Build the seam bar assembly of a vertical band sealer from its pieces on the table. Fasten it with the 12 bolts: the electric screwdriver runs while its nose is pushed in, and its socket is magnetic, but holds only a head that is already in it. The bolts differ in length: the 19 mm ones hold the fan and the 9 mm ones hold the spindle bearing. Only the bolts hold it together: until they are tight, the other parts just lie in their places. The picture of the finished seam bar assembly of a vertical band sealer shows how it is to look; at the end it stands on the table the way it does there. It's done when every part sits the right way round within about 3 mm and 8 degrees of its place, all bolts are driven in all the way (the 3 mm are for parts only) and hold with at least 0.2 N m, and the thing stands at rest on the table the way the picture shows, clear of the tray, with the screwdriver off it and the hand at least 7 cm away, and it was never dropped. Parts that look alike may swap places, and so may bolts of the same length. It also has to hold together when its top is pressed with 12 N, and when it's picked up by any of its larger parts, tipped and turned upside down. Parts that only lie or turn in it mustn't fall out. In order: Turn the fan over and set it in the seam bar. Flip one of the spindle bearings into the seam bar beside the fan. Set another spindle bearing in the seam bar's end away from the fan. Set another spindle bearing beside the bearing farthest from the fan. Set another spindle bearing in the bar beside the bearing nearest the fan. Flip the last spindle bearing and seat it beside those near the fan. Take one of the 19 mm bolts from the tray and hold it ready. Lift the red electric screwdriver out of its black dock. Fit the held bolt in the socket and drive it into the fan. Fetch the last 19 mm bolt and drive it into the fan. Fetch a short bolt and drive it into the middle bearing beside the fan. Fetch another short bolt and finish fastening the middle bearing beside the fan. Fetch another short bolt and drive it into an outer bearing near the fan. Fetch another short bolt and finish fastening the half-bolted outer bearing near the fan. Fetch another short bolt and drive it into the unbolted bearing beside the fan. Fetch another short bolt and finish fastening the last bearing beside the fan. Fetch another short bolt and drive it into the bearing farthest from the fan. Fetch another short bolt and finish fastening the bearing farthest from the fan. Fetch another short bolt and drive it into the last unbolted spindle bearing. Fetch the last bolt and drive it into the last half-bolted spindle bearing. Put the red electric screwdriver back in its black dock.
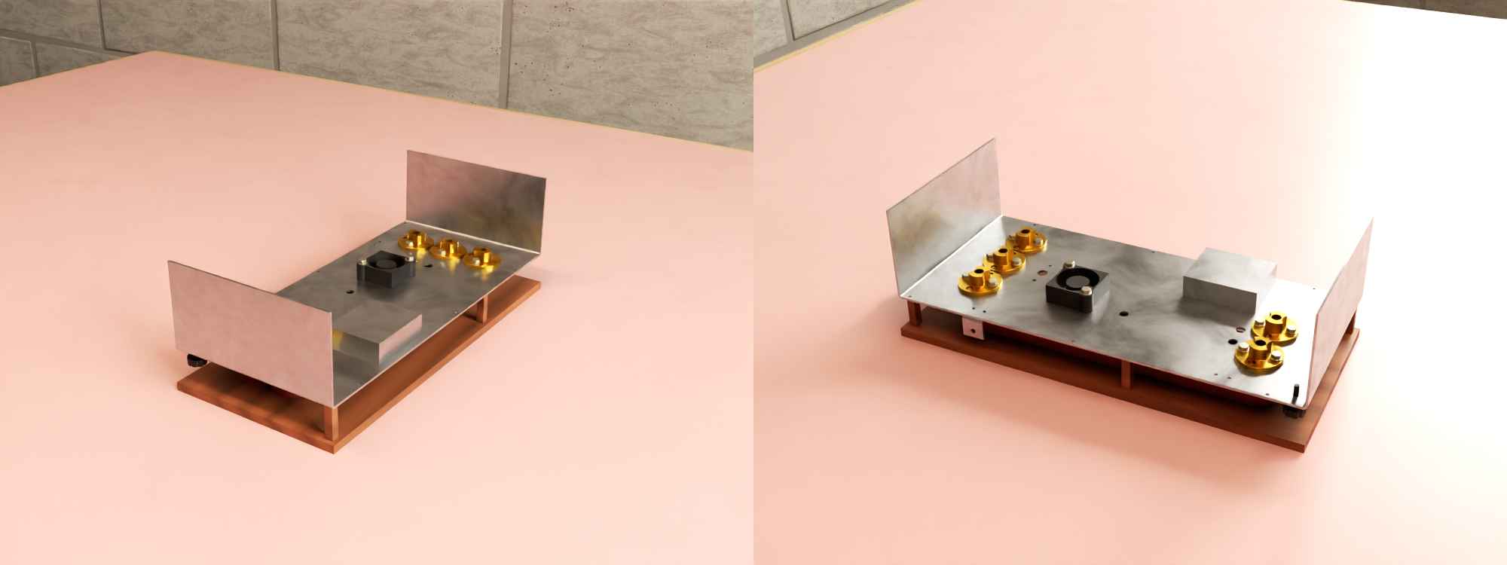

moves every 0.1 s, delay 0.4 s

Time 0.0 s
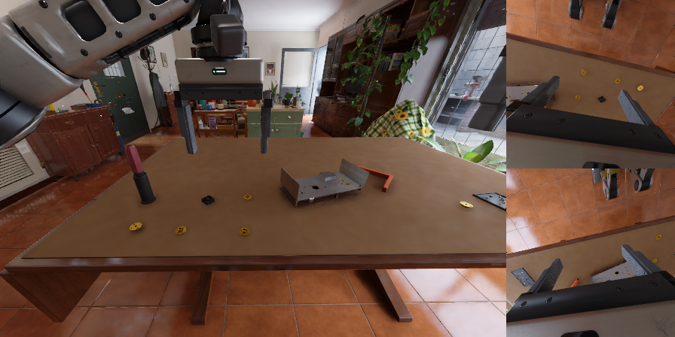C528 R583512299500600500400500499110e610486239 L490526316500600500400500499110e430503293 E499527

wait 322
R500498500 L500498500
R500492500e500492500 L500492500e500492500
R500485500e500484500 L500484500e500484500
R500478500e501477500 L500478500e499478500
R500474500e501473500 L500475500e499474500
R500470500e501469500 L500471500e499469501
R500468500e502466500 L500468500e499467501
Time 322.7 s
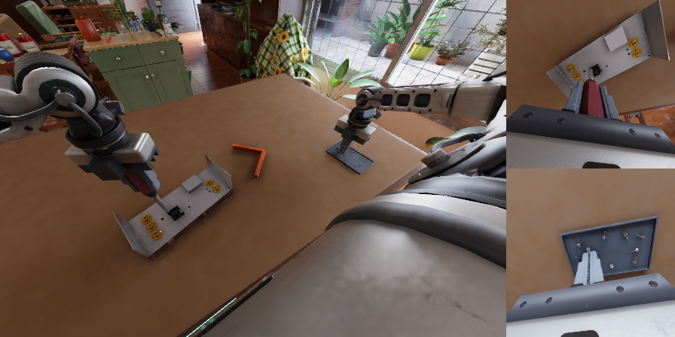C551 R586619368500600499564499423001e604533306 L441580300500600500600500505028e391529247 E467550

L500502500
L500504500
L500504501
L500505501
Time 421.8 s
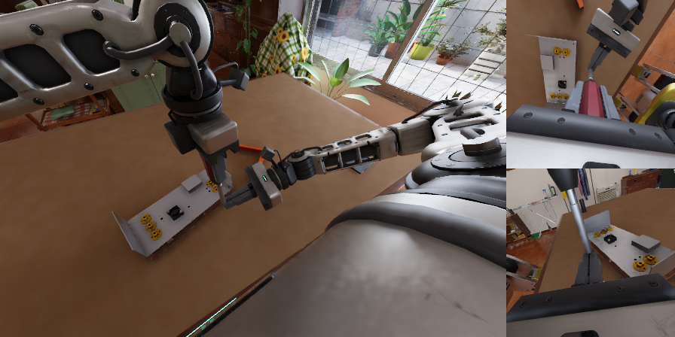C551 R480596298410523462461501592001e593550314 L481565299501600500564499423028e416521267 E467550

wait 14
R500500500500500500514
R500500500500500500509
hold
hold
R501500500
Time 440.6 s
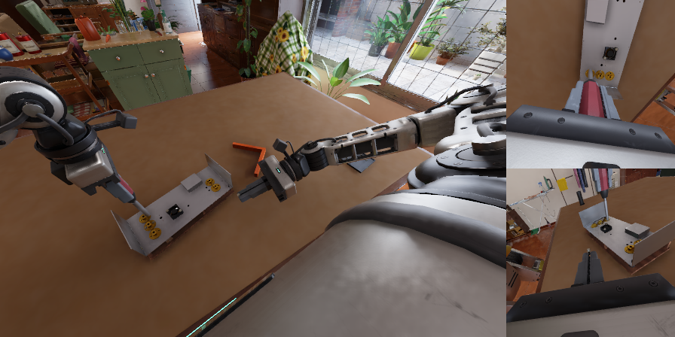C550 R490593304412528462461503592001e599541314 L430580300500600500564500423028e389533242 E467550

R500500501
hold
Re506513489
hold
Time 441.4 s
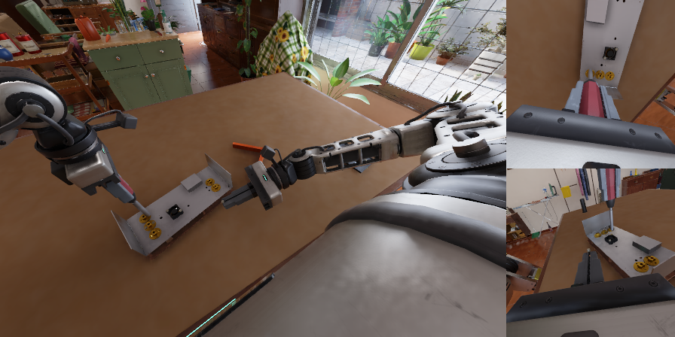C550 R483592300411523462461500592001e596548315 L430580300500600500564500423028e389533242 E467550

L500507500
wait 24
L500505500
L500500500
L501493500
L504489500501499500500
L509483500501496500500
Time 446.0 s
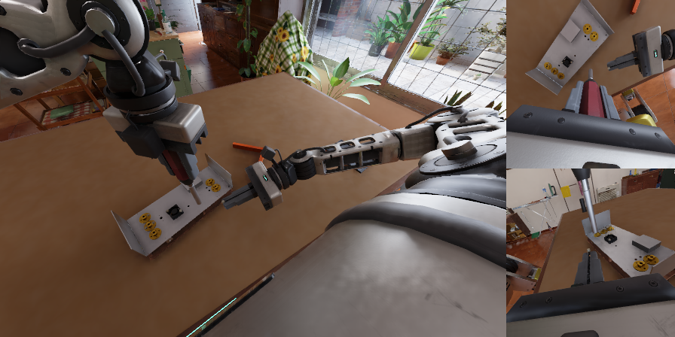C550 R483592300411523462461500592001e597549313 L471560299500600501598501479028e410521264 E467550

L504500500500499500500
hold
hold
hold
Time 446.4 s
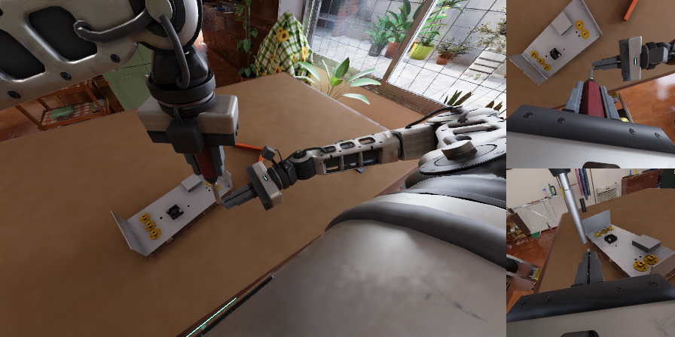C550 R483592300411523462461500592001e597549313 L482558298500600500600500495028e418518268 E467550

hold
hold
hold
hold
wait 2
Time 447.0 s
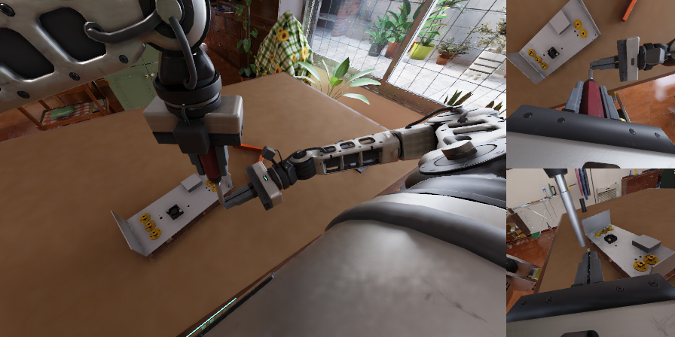C550 R483592300411523462461500592001e597549313 L483558298500600500600500496028e419518269 E467550

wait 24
L500500500500499500500
L500501502500497500500
L499501504500495500500
L500502504500493500500
L500503503500494500500
hold
L500501501
L500502500
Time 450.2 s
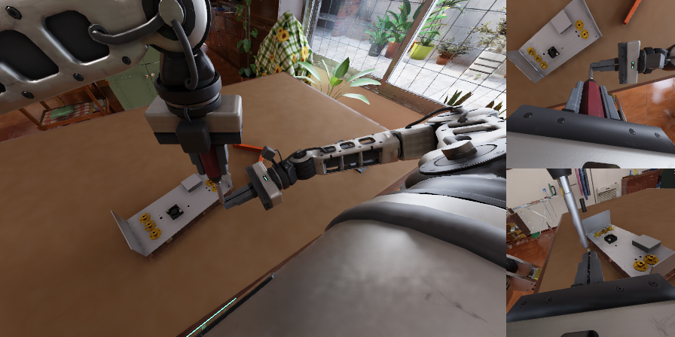C550 R483592300411523462461500592001e597549313 L483559299500600500600500501028e419518269 E467550

L500502500
L500502500
L500502500500497500500
L500501500501490500500
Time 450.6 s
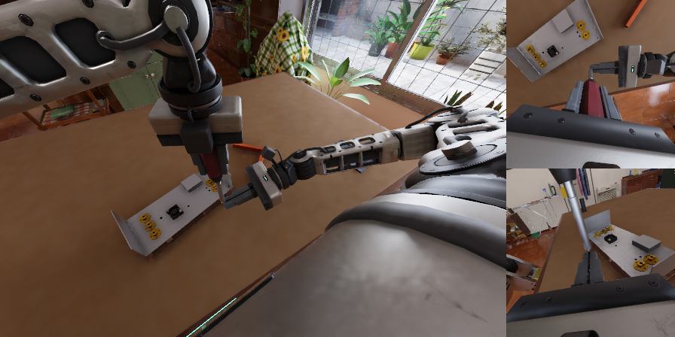C550 R483592300411523462461500592001e597549313 L483560300500600500600500505028e419519269 E467550

L499500500501488500500
L499500500500497500500
L500500500500508500500
L501499499500515501500
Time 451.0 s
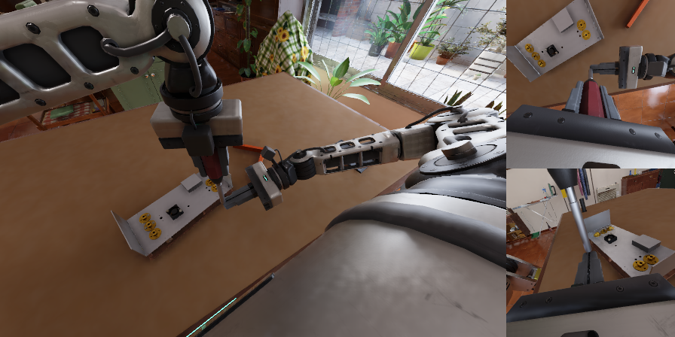C550 R483593300411523462461500592001e597549313 L483561300500600500600500509028e419519269 E467550

L501499499500517501500
L500500500500514500500
L500500501
L500500500500495500500
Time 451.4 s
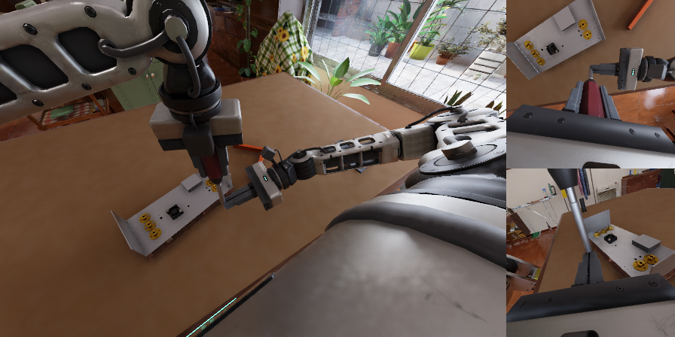C550 R483593300411523462461500592001e597549313 L483561300500600500600500508028e419519269 E467550

L500499500500488500500
hold
L499500500500497500500
L500500500
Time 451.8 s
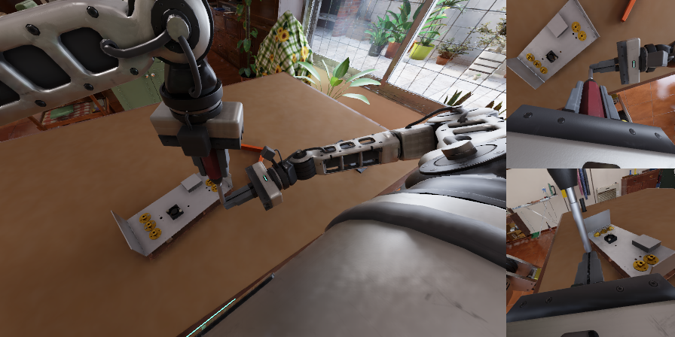C550 R483593300411523462461500592001e597549313 L483561300500600500600500494028e419520269 E467550

hold
Le499489498
hold
hold
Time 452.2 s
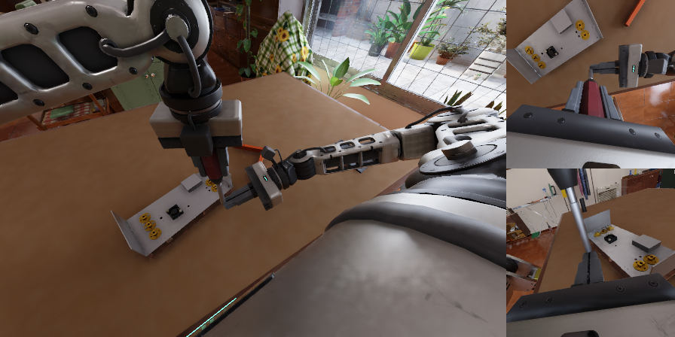C550 R483593300411523462461500592001e597549313 L483561300500600500600500504028e419519269 E467550

hold
hold
hold
hold
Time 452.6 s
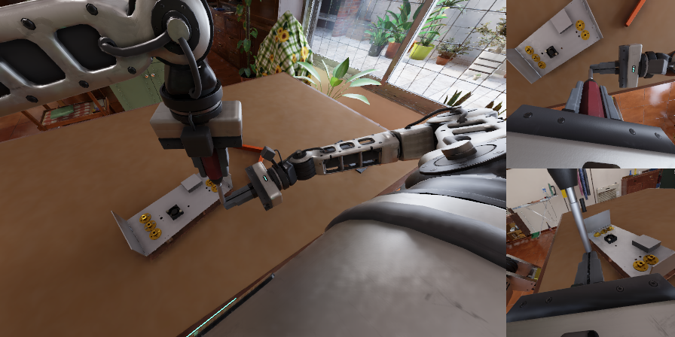C551 R481596298411523462461500592001e595552311 L481565298500600500600500504028e416520267 E467550

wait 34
R500500500500500500514
R500500500500500500508
hold
hold
hold
R504500501 L498497499
R510500504498500499500 L494494499
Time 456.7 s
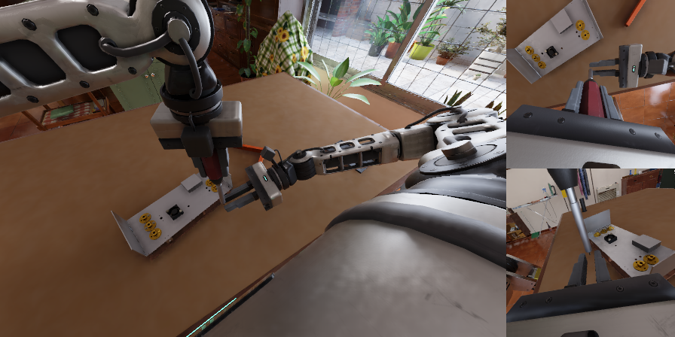C551 R481596298411523462461500592009e595552311 L481565298500600500600500504028e416520267 E467550

R519500509495502494503 L485494499
R529501514491503489503 L475495499
R538502519485505484495 L464498499
R546503523480507479500 L457501497
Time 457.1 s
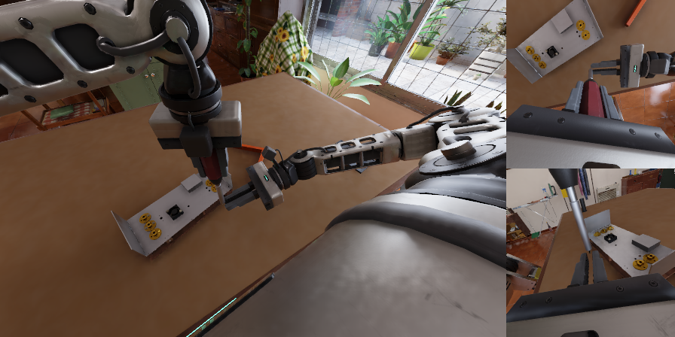C551 R482596298411523462461501592009e595552311 L480564298500600500600500504028e416520267 E467550

R549504525478509476500 L453504496
R549506526478511474500 L451506496
R550507526478513473500 L451507497
R550506526478515473500 L453508497
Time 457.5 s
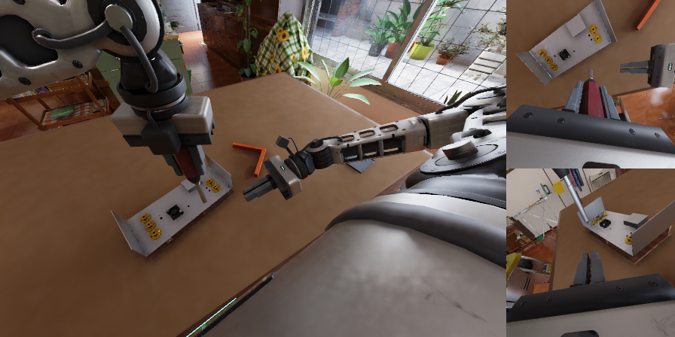C551 R496596305414533462469524592004e601542308 L468563298500600501600500504028e408520262 E467550

R551506526479517473500 L455511495
R552507526481518474500 L456514494
R553506526482519474500 L461516495
R553504527483520474500e502491495 L468517496
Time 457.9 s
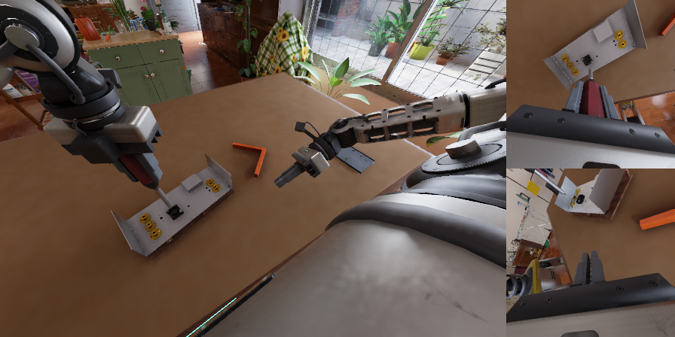C551 R517598316424552462501559580004e606529303 L447566296500600501600500504028e395523250 E467550

R553503527485522474500 L479515498
R554504526486523474500 L489511500
R554504526488524474500 L495506500
R552503527489525475500
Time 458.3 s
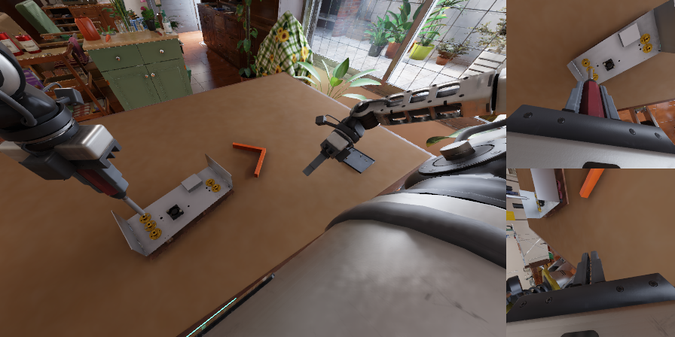C551 R540601328438569464546570554004e607521299 L429572294500600500600500504028e386528239 E467550

R551503527491527476500
R551504526492528476500 L501499500
R551506526494527476500
R550508526496527477500
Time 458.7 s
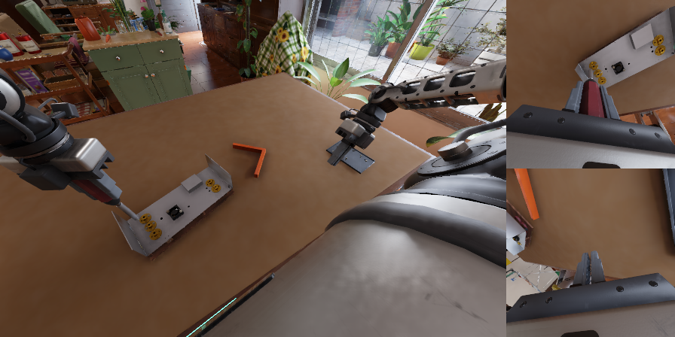C551 R561602338453582467580556523004e607519299 L424577294500600500600500504028e384531235 E467550

R545511523498524481500
R537514518499519485500
R524514512499512490500
R512512507500506495500
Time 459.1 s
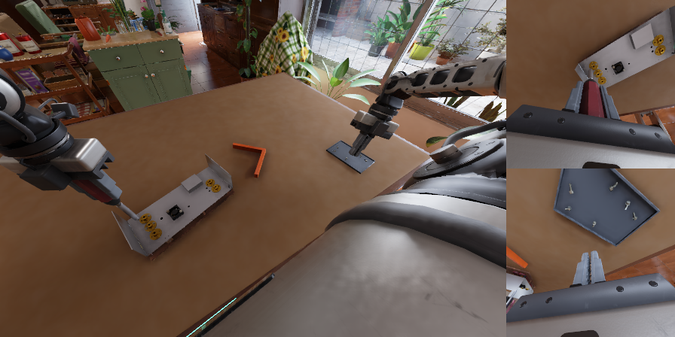C551 R586604350474592472595520476004e606520301 L424577294500600500600500504028e384531235 E467550

R504507503501503498500
R501503501
hold
hold
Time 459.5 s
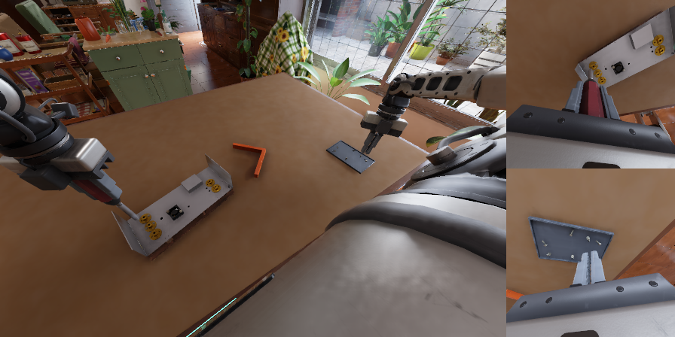C551 R600609357485596475588501453004e605528304 L424577294500600500600500504028e384531235 E467550

hold
hold
hold
hold
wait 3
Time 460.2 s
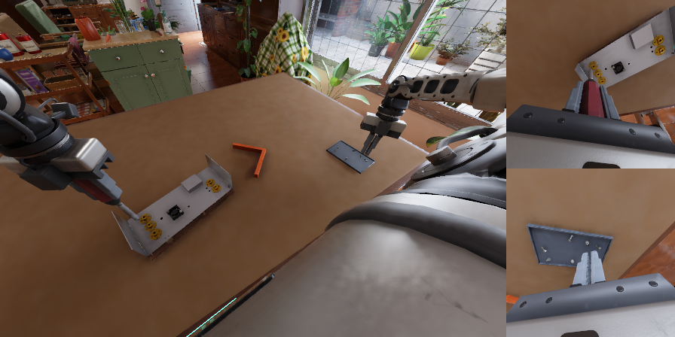C551 R600611358486596476587501452004e604529305 L424577294500600500600500504028e384531235 E467550

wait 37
R500501500 L500500501
R499503500 L500501502
R499506500499500499500 L500503502
R499509501 L500504501
R499510501500499500500 L500504500
R500510500 L500503500
R501508500500500500500 L500503500
R500505500 L500503500
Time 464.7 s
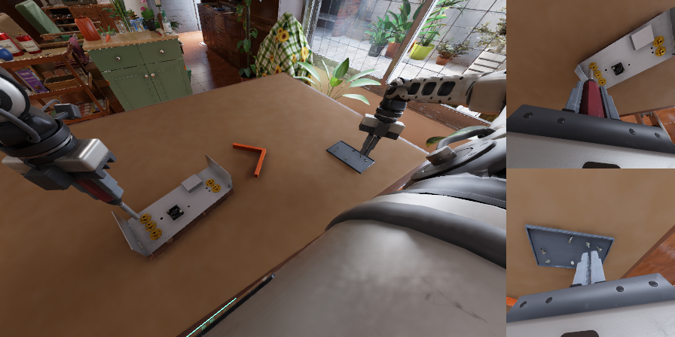C551 R600613358487596475587499452004e604530305 L424578295500600500600500504028e384531235 E467550

R500503502 L500503500
R501501504 L500502500
R500501504504500498500 L500501500
R500502502511500494500
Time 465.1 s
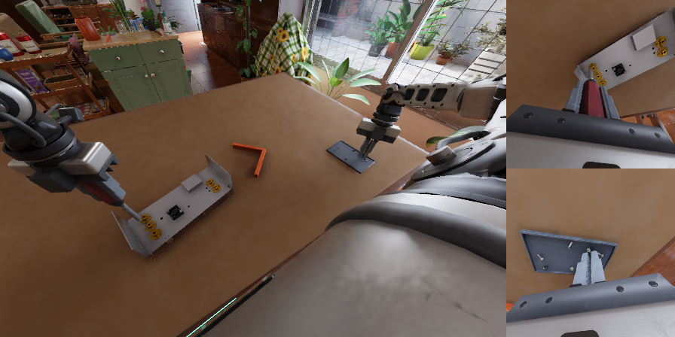C551 R600616358487596475588500452004e604534306 L424580295500600500600500504028e384532235 E467550

R501502500515500491500
R500502499516500491500
R499502499512500494500
R500502499505500498495
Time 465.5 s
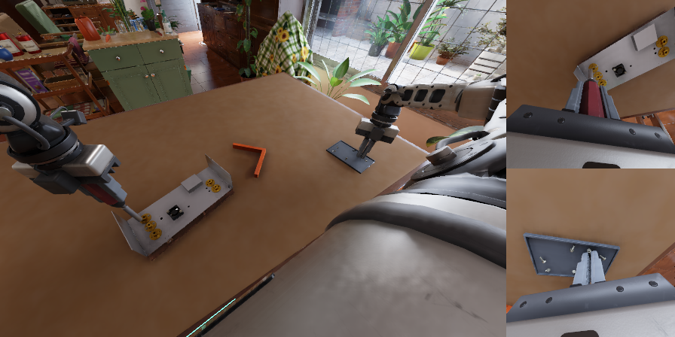C551 R600617359489597479588500452004e603534306 L424581295500600500600500504028e384532235 E467550

R500501500501500500500
hold
hold
hold
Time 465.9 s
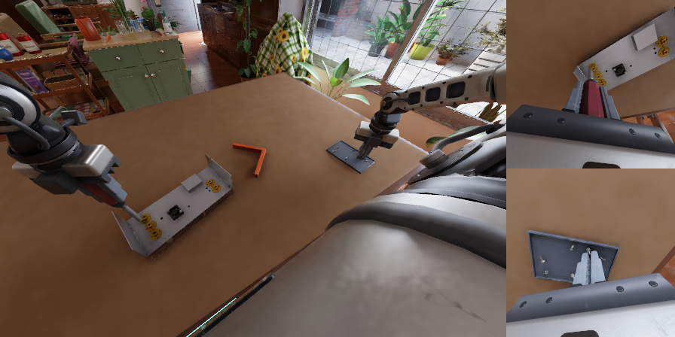C551 R600618359500600499588499452003e605520302 L424581295500600500600500504028e384533235 E467550

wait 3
Le501515501
Re498498502
hold
hold
R500501500
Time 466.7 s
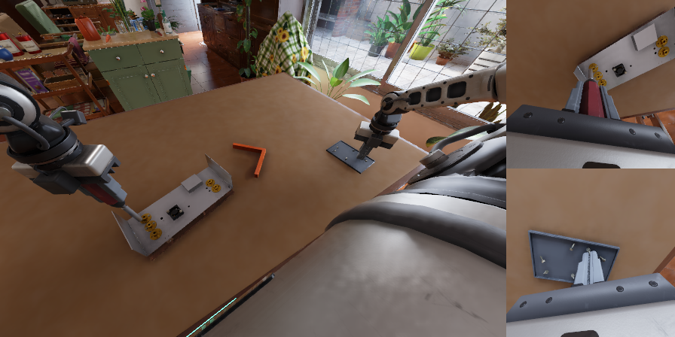C551 R600618359500600499588500452001e605519302 L424581295500600500600500504028e384533235 E467550

hold
hold
hold
hold
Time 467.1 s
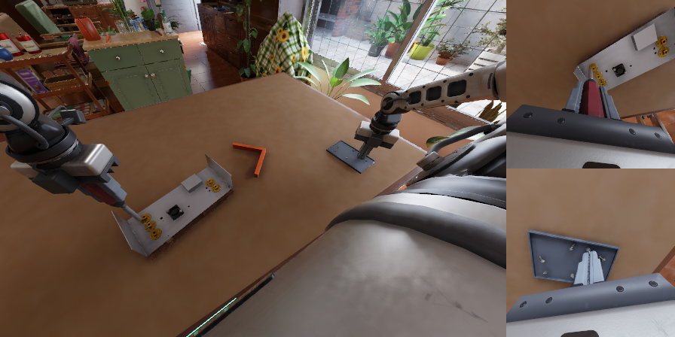C551 R600618359500600499588500452001e605518303 L424581295500600500600500504028e384536235 E467550

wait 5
L500502500
L500505500
L500506500
L500506500
L500506500
hold
hold
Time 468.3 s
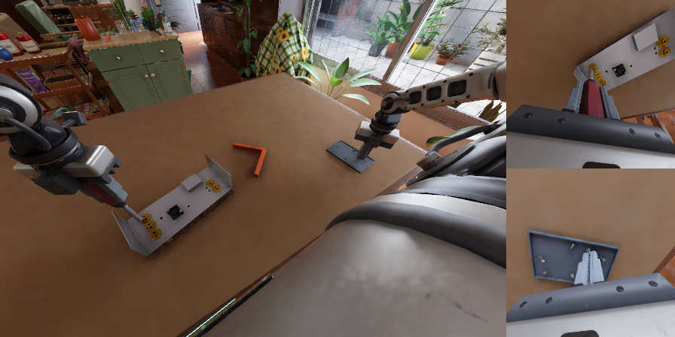C551 R600618359500600499588500452001e605518303 L424582295500600501600500504028e384536235 E467550

hold
hold
hold
Le500507500
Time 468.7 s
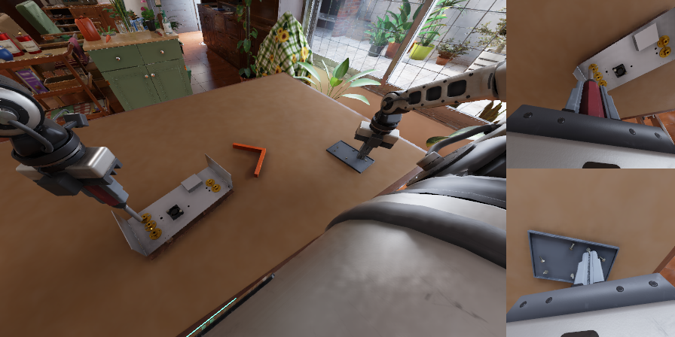C551 R600618359500600499588500452001e605518303 L424582295500600501600500504028e384537235 E467550

L500505500
hold
hold
L500505500
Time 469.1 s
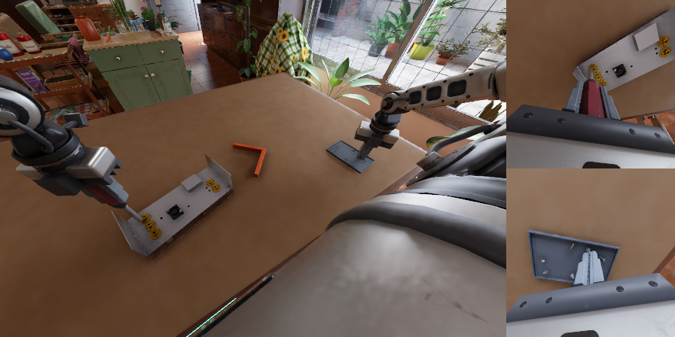C551 R600618359500600499588500452001e605518303 L424582295500600501600500504028e384537235 E467550

L500506500
hold
R500498500
R498495500500499500500 L500506500
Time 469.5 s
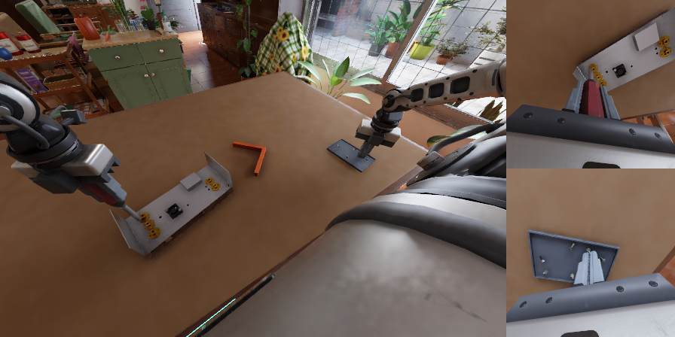C550 R602613361500600499588500452001e607514304 L426578296500600500600500504028e386533237 E467550

R494489497500496502500
R486485492499492504500
R475484487498486508500 L500506500
R465485483497479512500
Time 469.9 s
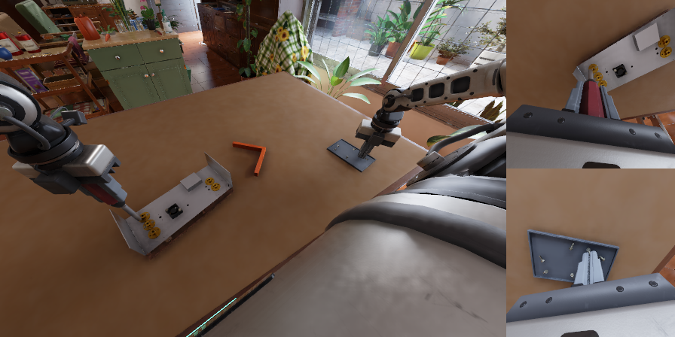C550 R602613361500600499588500452001e607514304 L426578296500600500600500504028e386534237 E467550

R457488478497474515500
R451492476499471517500 L500506500
R449495475500470518500
R449496474502470519500 L500507500
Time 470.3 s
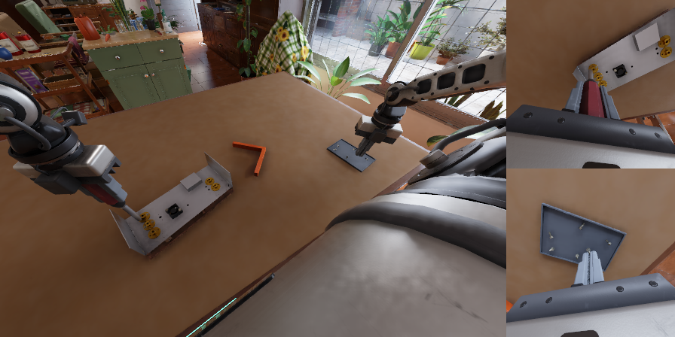C550 R594606356491600497594507467001e607509302 L426578296500600500600500504028e386534237 E467550

R449496474504471520500
R449495474505472521500
R449496473507472522500
R449496472509473522500
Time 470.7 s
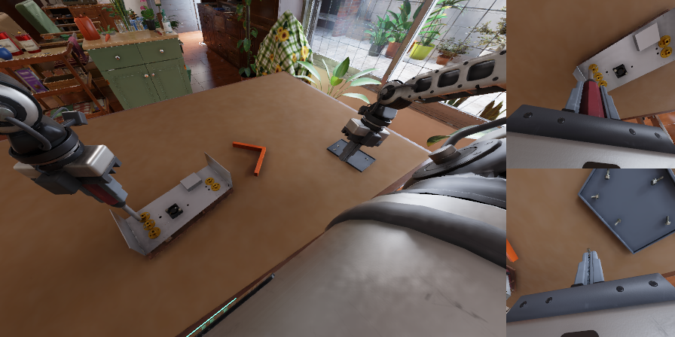C550 R573603346470595487595531509001e608507298 L426579296500600500600500504028e386534237 E467550

R449495472510475523500
R449495473512476524500
R449495475513477524500
R450494477514479524500
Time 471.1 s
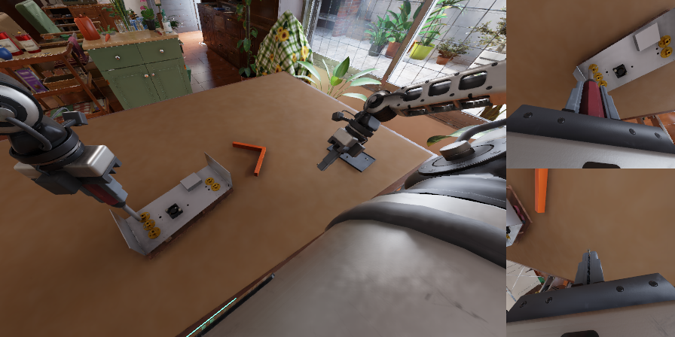C550 R551601334449583479568554549001e610511297 L426579296500600500600500504028e386534237 E467550

R451492477516480525500
R451491475517482526500
R452492475518484526500
R453493476519485526500
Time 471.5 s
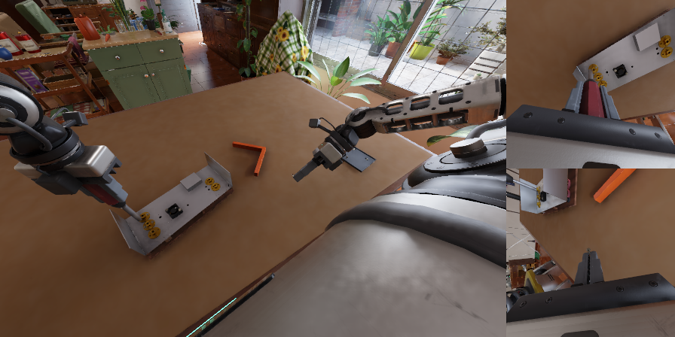C550 R529598323431566471525559576001e610518299 L426579296500600500600500504028e386534237 E467550

R452493477519487525500
R453494478518490523500
R458496479515493519500
R466497483511495514500 L500506500
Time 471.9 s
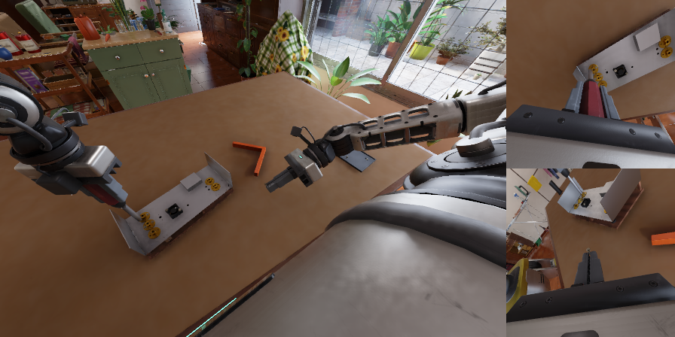C550 R508595312417545466483539591001e608528305 L426579296500600500600500505028e386534237 E467550

R476498488506497508500
R485499493503499504500 L500507500
R492500497
hold
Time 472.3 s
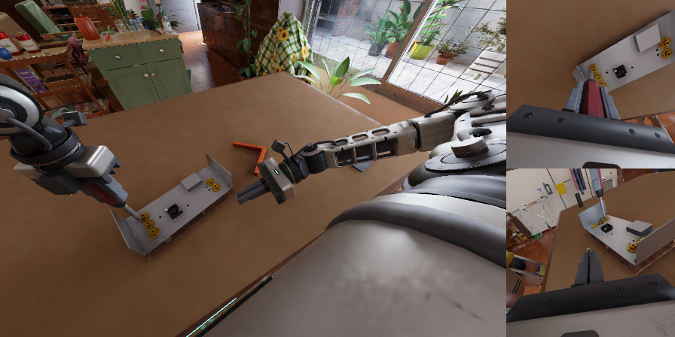C550 R489593302411526463463507593001e601541312 L426579296500600501600500504028e386534237 E467550

hold
hold
hold
hold
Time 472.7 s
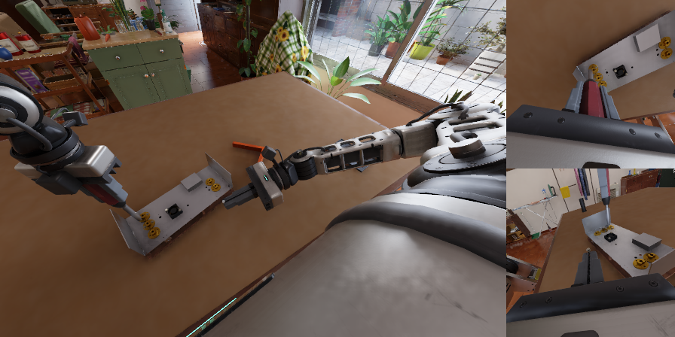C550 R483592300410523462461501592001e597548314 L426579297500600500600500504028e386534237 E467550

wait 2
L500504499
L500499500
L502493500
L504488500
L512481500
L521478501500501499500
L530480501
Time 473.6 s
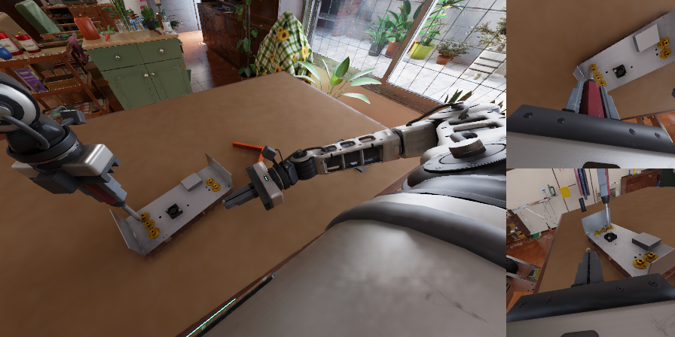C550 R483592300410523462461501592001e597548314 L426578296500600500600500504028e386534237 E467550

L538482501500502500500
L543483502
L546484502500502500500
L546485501500502500500
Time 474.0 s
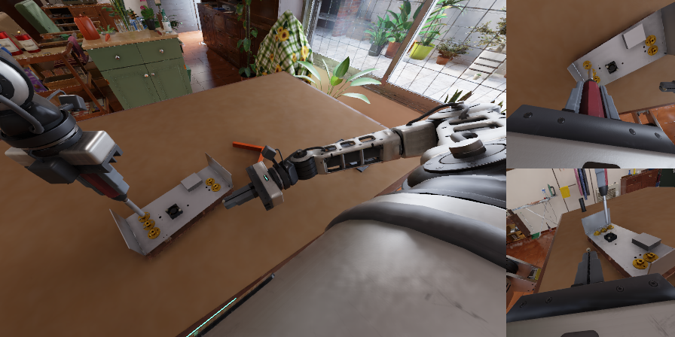C550 R483592300410523462461501592001e597548314 L433570297500600501600500503028e388530240 E467550

L546486501500502499500
L546487502500502499500
L546488502500502500500
L543490502500502500500
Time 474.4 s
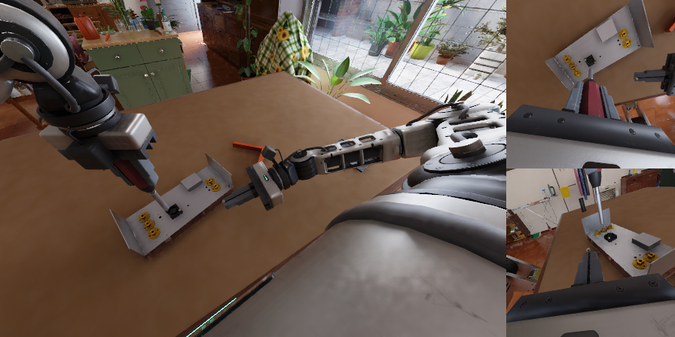C550 R483592300410523462461501592001e597548314 L452564297499600501600501500028e396526251 E467550

L537492501
L528496501
L519499501
L510500500500501500500
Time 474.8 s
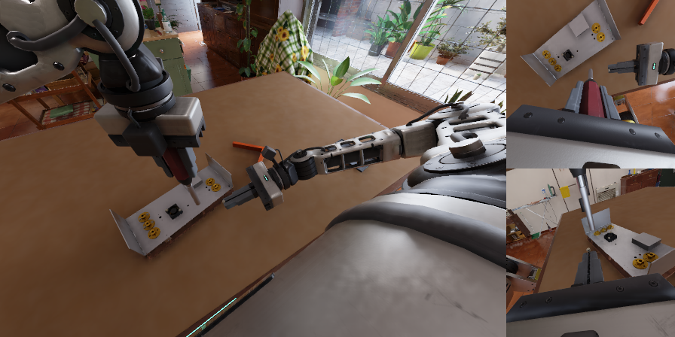C550 R483592300410523462461501592001e597548314 L472558298500600500600500497028e408522263 E467550

hold
hold
hold
L500500500
